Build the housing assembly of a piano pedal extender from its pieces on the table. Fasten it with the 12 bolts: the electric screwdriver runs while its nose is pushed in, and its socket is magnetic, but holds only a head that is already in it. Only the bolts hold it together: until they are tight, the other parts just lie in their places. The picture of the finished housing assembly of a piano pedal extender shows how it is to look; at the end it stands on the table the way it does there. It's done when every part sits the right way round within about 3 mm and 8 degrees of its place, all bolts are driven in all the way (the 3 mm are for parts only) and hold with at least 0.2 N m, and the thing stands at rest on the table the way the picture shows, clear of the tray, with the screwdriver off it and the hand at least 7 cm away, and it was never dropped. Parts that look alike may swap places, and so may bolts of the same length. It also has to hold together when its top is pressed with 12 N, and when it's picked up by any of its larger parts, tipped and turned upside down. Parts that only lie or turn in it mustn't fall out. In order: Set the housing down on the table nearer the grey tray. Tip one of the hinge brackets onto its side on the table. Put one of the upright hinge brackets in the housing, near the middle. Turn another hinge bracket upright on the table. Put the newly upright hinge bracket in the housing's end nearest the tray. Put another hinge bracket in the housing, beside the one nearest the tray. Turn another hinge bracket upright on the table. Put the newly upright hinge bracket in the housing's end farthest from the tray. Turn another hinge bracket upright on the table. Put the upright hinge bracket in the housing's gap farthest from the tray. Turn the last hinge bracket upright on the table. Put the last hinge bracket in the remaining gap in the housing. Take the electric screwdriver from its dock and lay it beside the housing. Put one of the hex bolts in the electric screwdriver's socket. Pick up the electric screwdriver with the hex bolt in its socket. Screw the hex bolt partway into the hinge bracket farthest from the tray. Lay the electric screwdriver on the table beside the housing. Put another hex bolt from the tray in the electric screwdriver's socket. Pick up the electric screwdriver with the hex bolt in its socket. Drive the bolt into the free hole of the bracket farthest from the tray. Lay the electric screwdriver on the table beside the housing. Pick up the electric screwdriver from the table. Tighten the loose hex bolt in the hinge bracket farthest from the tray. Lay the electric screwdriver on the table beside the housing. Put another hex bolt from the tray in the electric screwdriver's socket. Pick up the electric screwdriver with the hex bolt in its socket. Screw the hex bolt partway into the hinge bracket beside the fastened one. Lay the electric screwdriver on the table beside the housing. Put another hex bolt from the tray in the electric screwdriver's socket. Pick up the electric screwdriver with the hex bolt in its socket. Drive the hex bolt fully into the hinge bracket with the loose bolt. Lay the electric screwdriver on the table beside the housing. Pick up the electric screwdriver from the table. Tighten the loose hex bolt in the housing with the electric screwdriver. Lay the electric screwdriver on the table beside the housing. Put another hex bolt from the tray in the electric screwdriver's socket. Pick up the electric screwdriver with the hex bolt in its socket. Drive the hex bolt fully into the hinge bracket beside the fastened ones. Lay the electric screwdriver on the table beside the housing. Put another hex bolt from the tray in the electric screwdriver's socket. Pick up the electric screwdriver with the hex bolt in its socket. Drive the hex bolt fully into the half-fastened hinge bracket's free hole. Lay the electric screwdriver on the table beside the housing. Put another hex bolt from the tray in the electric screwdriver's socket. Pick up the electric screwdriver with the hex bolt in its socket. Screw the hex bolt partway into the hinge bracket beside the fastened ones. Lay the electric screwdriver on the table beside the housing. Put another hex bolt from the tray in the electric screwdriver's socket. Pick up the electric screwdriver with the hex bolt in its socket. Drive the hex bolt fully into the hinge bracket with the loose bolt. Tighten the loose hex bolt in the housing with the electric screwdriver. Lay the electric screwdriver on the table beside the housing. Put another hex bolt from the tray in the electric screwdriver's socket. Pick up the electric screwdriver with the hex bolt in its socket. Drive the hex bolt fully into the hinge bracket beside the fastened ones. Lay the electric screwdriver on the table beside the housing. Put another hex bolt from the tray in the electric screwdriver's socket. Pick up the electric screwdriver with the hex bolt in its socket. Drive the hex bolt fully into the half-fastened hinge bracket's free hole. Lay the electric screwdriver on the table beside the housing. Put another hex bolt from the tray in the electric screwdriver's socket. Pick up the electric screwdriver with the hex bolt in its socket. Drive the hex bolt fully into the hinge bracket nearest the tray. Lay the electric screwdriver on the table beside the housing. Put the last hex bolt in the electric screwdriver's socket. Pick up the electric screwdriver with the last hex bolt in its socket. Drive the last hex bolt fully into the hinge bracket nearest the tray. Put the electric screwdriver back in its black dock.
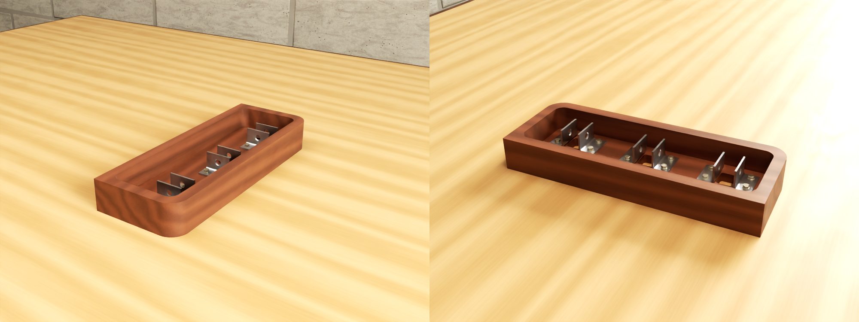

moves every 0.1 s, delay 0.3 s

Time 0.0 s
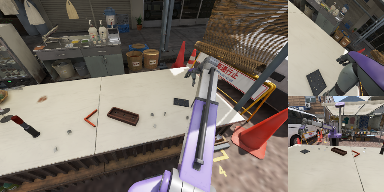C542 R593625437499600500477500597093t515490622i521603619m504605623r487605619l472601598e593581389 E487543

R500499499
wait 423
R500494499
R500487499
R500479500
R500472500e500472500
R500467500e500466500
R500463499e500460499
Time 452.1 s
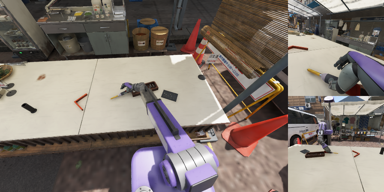C554 R450706414444583492449473581039t516524621i521578623m504578622r488583620l472584606e501665374 E495554

hold
R501500499
R504505499
R506511499
R504516500
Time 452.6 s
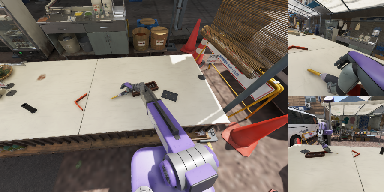C554 R450706414444583492449473581053t515514622i521582623m504582623r488583620l472584606e501665374 E495554

R500518502
R498518504
R498515504
R499511502
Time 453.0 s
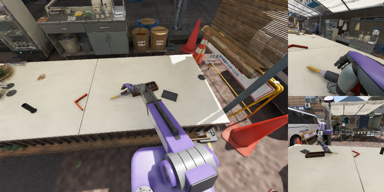C554 R451710414444583492449473581054t515514622i521582623m504582623r488583620l472584606e502668374 E495554

R500507501t500501500m500498500r500499500l500498500
Rt500504500i500497500m500494500r500496500l500495501
Rr500495500l500497501
Rl501500500
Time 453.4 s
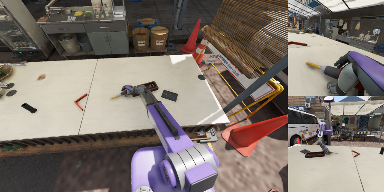C554 R450716415444582492449473581054t515514622i521582623m504582623r488583620l472584606e501674376 E495554

Rt500502500i500497500r500497500l500499500
Ri500497500l500498500
Rt500502500
Rt500503500m500499500
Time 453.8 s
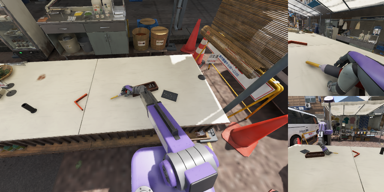C554 R450717415444583492449473581046t515517622i521579623m504576623r488578620l472581607e501675376 E495554

Rt500508498i500496499m500494499r500493499l500494501
Rt501513497i500492499m500492499
Rt501513497i500492499m500492499
Rt501510498i500493499m500494499
Rt500507498i500495499m500495499r500495500l500494500
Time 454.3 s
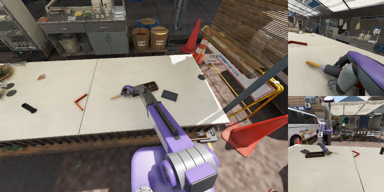C554 R450717415444583492449473581039t515521622i521576623m504575623r488576620l472578607e501675376 E495554

Rt500506499i500496500r500494500l500493500
Rt500506499i500496500m500497500
hold
Rt501508498i500494499m500497500r500497500l500497500
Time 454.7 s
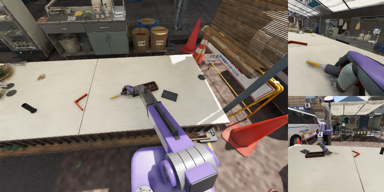C554 R450717415444583492449473581021t516531619i521568622m504566622r488570619l472572608e501675376 E495554

Rt501509498i500493499m500497500r500497500
Rl500497500
Rt501510497i500492499m500498500r500498500
Rm500498500r500498500l500498500
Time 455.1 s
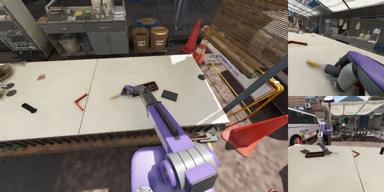C554 R450717415444583492449473582019t516532620i521568622m504563622r488564619l472566608e501675376 E495554

Rt501510497i499491499m500498500r500498500
Rt501511497i499491498m500498500r500498500l500498500
Ri499490498m500498500r500498500
Rt501512497m500498500r500498500l501498500
Ri500490498r500498500
Rt502512496i500489498l500498500
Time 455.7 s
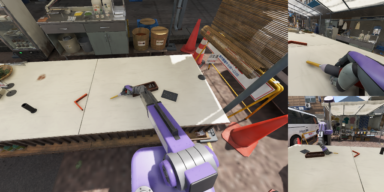C554 R450717415444583492449473582016t516532621i521567623m504558622r488560619l472562608e501675376 E495554

Rm500498500r500498500l500498500
Rt502512496
Ri500488498
Rt502513496r500499500l500499500
